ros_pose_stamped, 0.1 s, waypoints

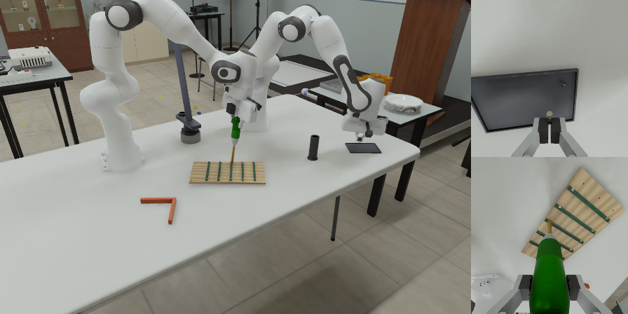R 340 52 208, -4 -16 -99, 100 -1 -4, 36. L 530 628 56, -4 -11 -99, -60 -79 11, 2. Camera 1429 -676 786, -73 48 -49, 55 83 0
right_pose: {position: {x: 0.3404, y: 0.0520, z: 0.2085}, orientation: {x: 0.706, y: 0.704, z: -0.070, w: 0.043}}
right_gripper: {position: 0.0359}
left_pose: {position: {x: 0.5296, y: 0.6276, z: 0.0558}, orientation: {x: 0.946, y: -0.318, z: -0.001, w: 0.060}}
left_gripper: {position: 0.0022}

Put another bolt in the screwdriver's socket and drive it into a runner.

right_pose: {position: {x: 0.3539, y: 0.0893, z: 0.2006}, orientation: {x: 0.697, y: 0.696, z: -0.153, w: 0.083}}
right_gripper: {position: 0.0004}
left_pose: {position: {x: 0.5759, y: 0.5693, z: 0.0705}, orientation: {x: 0.897, y: -0.404, z: 0.015, w: 0.177}}
left_gripper: {position: 0.0048}
